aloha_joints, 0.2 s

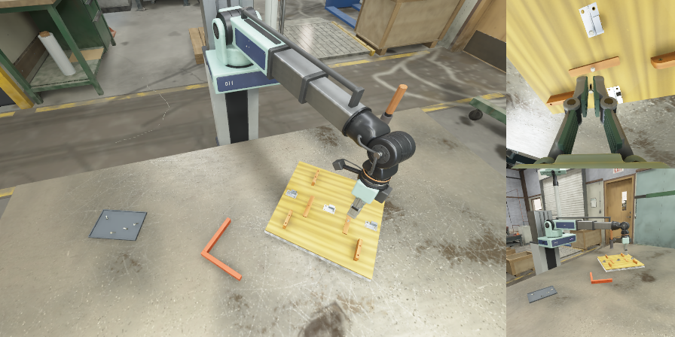R joints -14 88 141 141 -6 -83 -16, 794 160 83, 10 -8 -99, -50 86 -12, 6. Torso joints 605. Base. Camera 1029 -201 670, -61 16 -77, 26 96 -1
[-0.239, 1.536, 0.141, 0.141, -0.097, -1.452, -0.281, 0.06, 0.605, 0.000, 0.000, 0.000]

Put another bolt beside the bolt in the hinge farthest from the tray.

[-0.276, 1.516, 0.158, 0.157, -0.050, -1.481, -0.512, 0.05, 0.605, 0.000, 0.000, 0.000]
